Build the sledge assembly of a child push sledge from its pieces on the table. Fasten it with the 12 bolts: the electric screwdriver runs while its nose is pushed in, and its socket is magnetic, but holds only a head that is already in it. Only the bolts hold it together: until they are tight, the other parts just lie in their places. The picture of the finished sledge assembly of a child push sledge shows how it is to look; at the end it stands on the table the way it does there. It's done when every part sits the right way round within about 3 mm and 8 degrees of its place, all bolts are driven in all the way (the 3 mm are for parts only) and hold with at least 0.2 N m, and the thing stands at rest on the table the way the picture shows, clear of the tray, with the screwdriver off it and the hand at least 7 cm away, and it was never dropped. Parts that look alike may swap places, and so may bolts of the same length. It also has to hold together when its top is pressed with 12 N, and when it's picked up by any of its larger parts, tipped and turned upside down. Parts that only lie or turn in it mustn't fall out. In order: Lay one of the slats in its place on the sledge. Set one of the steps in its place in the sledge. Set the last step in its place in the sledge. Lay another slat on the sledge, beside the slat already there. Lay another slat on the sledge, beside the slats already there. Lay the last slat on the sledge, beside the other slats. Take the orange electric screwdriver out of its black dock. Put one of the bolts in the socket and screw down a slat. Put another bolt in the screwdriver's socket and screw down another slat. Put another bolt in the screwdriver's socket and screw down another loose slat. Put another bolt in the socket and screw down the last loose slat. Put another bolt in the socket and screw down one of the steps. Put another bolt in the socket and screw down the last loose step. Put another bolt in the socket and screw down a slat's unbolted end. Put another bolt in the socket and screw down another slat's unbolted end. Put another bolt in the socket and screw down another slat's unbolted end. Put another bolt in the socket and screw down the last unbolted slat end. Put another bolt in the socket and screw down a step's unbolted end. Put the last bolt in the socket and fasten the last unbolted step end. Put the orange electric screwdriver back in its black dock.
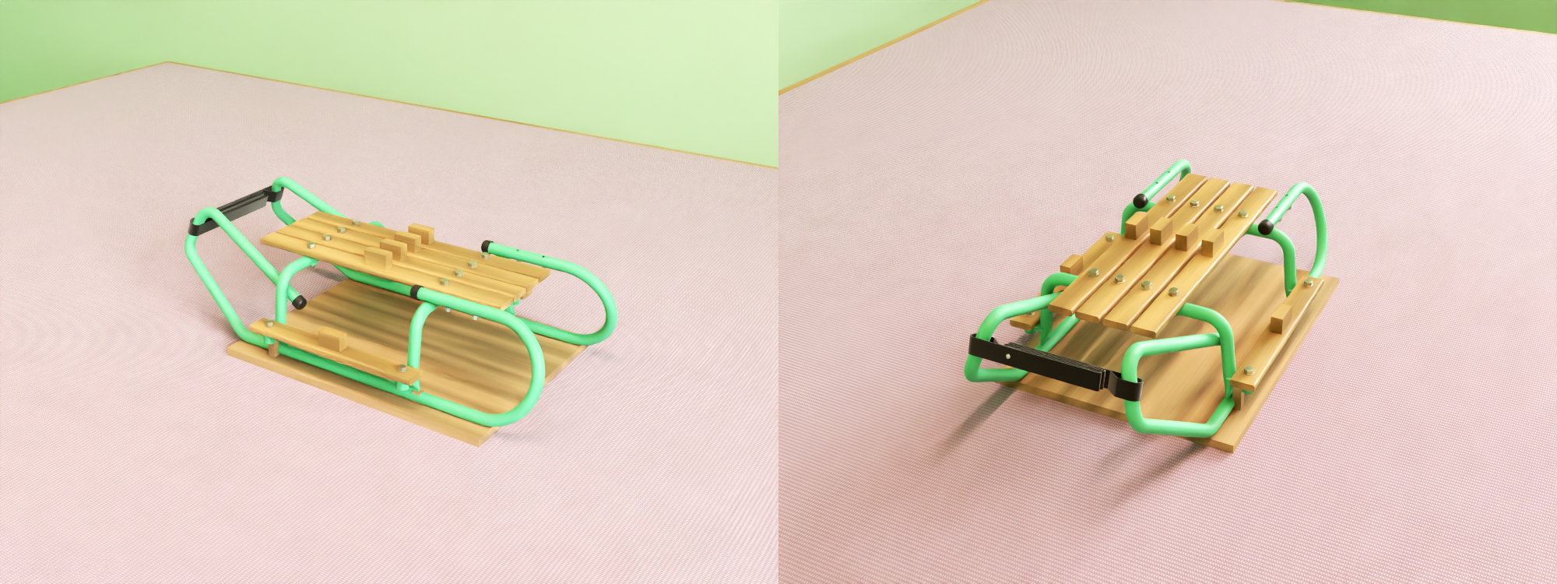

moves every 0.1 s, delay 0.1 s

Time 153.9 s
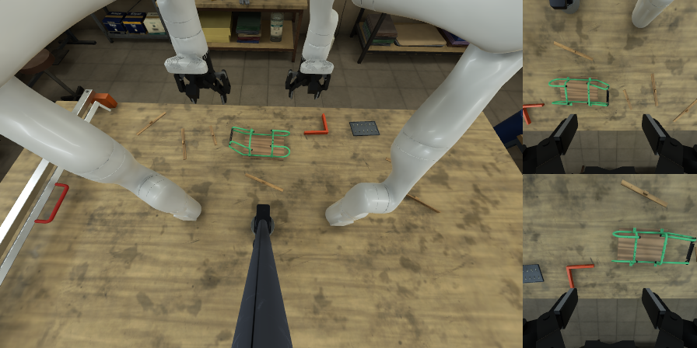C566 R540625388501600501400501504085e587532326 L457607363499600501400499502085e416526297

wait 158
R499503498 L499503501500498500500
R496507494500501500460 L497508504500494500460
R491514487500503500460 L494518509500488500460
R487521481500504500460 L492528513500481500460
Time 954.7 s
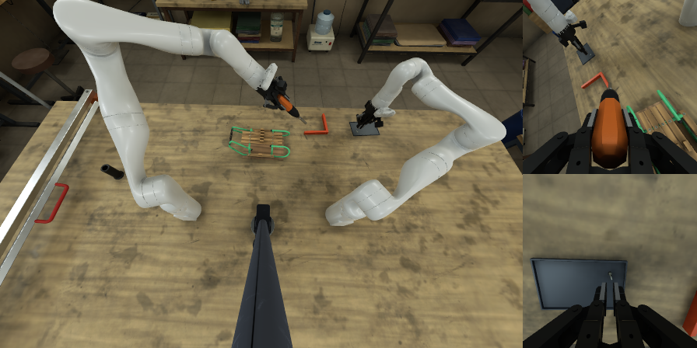C566 R636693410500600501401500489009e675619342 L525643397568573499459537417033e398562374

R500500500
hold
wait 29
R500500500500499500500
R499502500500497500500
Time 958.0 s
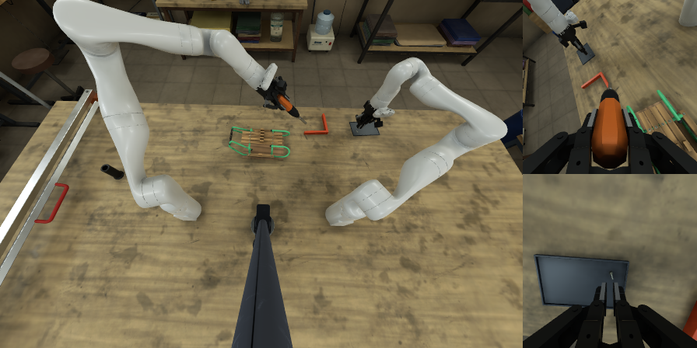C566 R636693410500600502401501487009e675619341 L525643397568573499459537417033e398562374

R498504499500496500500
R497507499500495500500
R498508499500494499500
R498509499500495500500e500509502
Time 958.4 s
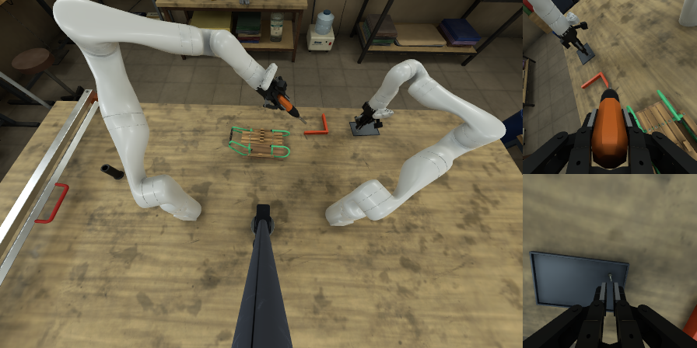C566 R635696410501600502402501479009e675621342 L525643397568573499459537417033e398562374

R498508499500496500500
R500507500
R501505501
R501504501
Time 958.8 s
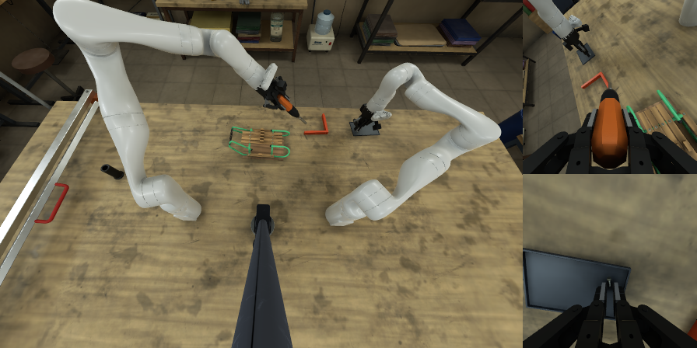C566 R634698410501600502403501477009e675623342 L525643397568573499459537417033e398562374

R500503501
hold
R500501500500500500491
hold
hold
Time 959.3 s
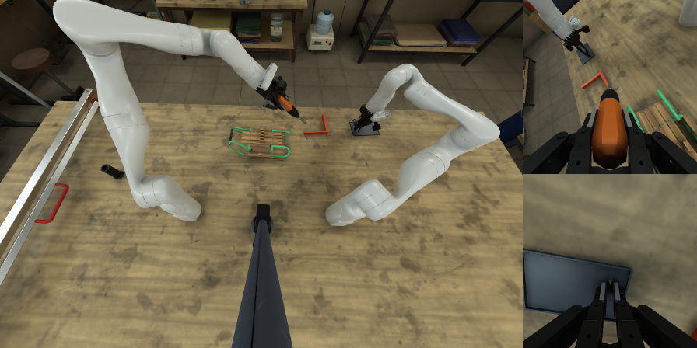C566 R635699410501600502403501477008e675623342 L525643397568573499459537417033e398562374

hold
R499498500
hold
R500501500
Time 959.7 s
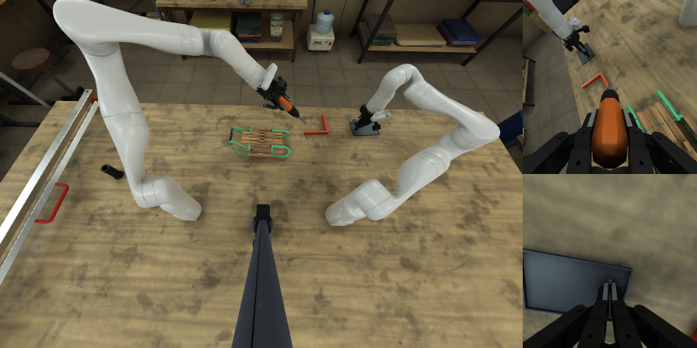C566 R634699410501600502403501477002e675623342 L525643397568573499459537417033e398562374

hold
hold
hold
hold
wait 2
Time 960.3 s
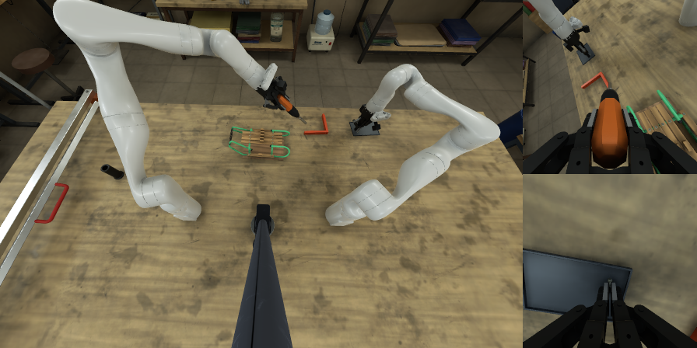C566 R634699410501600502403501477002e675623342 L525643397568573499459537417033e398562374

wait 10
R500499500
R499497500
R495493499498504500500
R489489498496508499500
R482488496492514499500e485490522
R476489494489520499500
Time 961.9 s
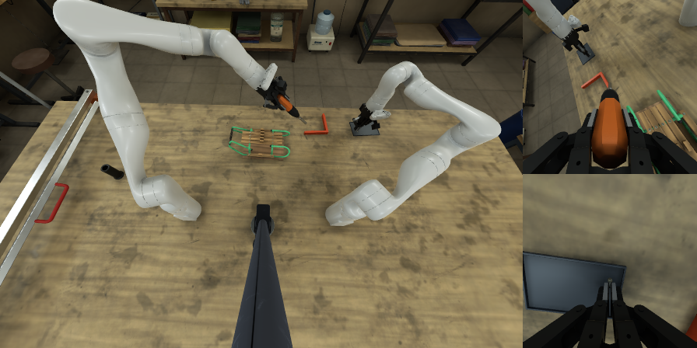C566 R631696409501600498401501485002e672620347 L525643397568573499459537417033e398562374

R469490492487524500500e478480527
R465490490486526501500e475468525
R463492491485528503500
R462492493485530505500
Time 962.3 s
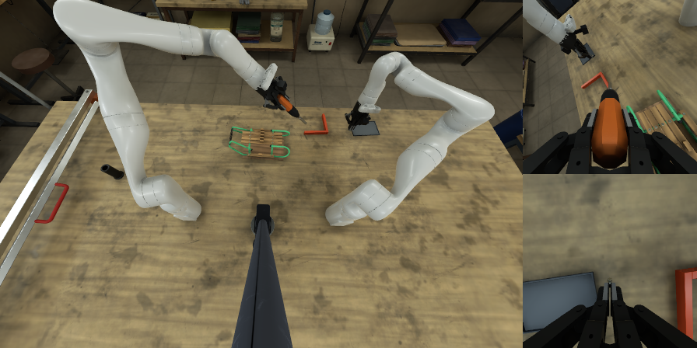C566 R619692405497598479402502520002e662610357 L525643397568573499459537417033e398562374

R462492492485530507500
R461490492486530509500
R461491493488530510500
R461492493488530511500
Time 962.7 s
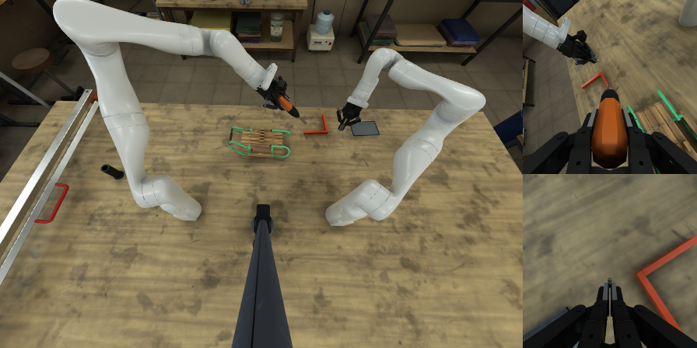C566 R600688401472590466423501564002e660612360 L525643397568573499459537417033e398562374

R462492493489530513500
R462492493491530514500
R462492494493529514500
R463492495495529515500e527521466
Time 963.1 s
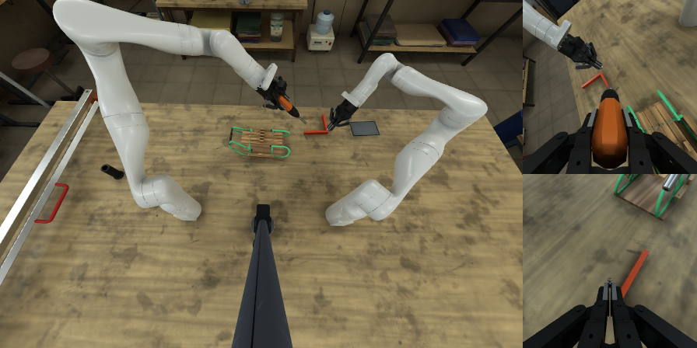C566 R585685398447579470452502588002e667617353 L525643397568573499459537417033e398562374

R466492497497527514500
R469493496498524513500
R470491496499521512500
R474489497500518510500
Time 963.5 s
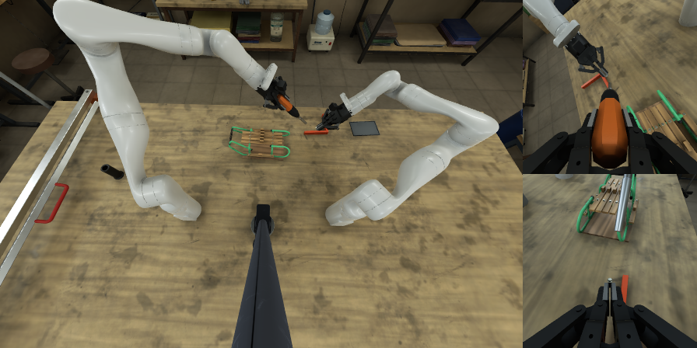C566 R570682396427567489486501599002e676623340 L525643397568573499459537417033e398562374

R479487499501514508500e511507480
R485487499501508505500
R490490499
R494493500
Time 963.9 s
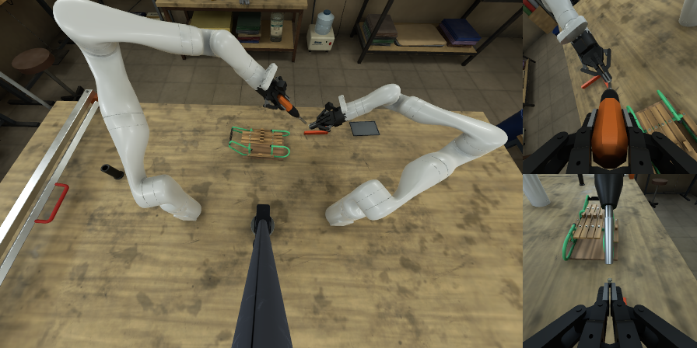C566 R562677396420560501503501600002e678623336 L525643397568573499459537417033e398562374

R496497501
hold
hold
hold
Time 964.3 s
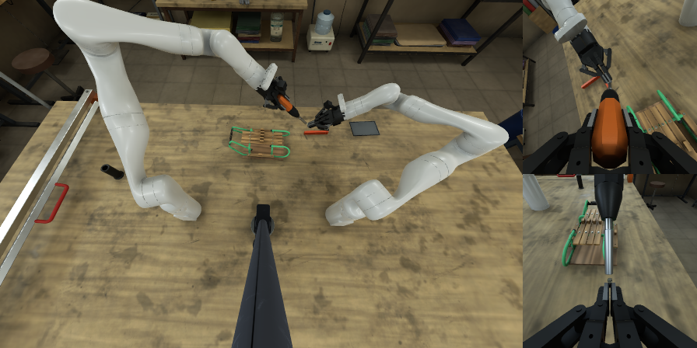C566 R561676396420560502503500600002e678623336 L525643397568573499459537417033e398562374

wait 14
R499499500
R497497500
R496497499500500499500
R497497499
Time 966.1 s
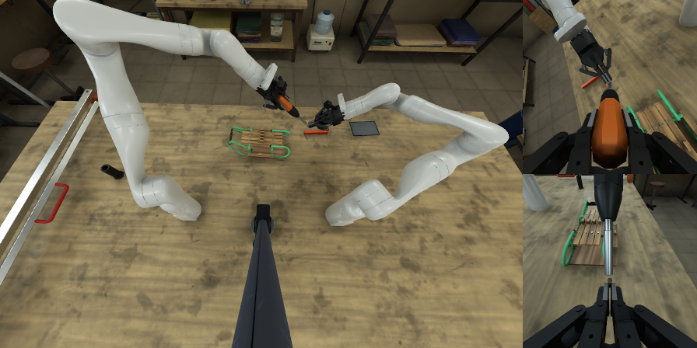C566 R560675396420560502503501600002e677622337 L525643397568573499459537417033e398562374

hold
R499498500
hold
R498499500
hold
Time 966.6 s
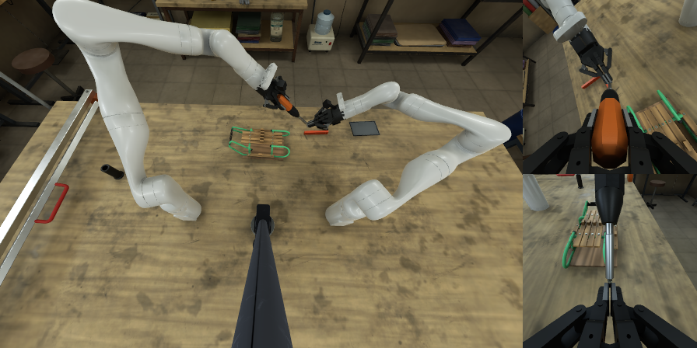C566 R559675396420561502503500600002e677621337 L524642397568573499459537417033e398562374

R498499500500500498500
R498499500500500494500
R498498499500500489500
R500497500500500486500
